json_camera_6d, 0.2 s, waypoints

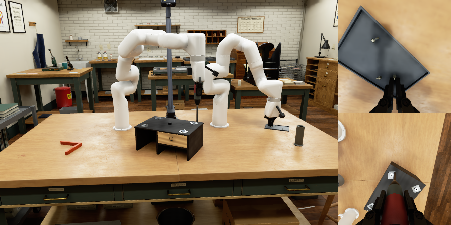R 149 -114 1357, 3 96 28, 8 27 -96, 36. L 680 65 1762, -1 94 33, -95 9 -29, 5. Camera 585, -1 -96 -27
{"right": {"position": [0.149, -0.114, 1.357], "rotation": [0.996, -0.054, 0.069, 0.081, 0.272, -0.959], "gripper": 0.036}, "left": {"position": [0.680, 0.065, 1.762], "rotation": [0.306, 0.322, -0.896, -0.952, 0.092, -0.292], "gripper": 0.005}}

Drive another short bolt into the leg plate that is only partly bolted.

{"right": {"position": [0.151, -0.114, 1.357], "rotation": [0.996, -0.056, 0.075, 0.088, 0.271, -0.958], "gripper": 0.000}, "left": {"position": [0.682, 0.067, 1.759], "rotation": [0.296, 0.326, -0.898, -0.955, 0.095, -0.280], "gripper": 0.008}}
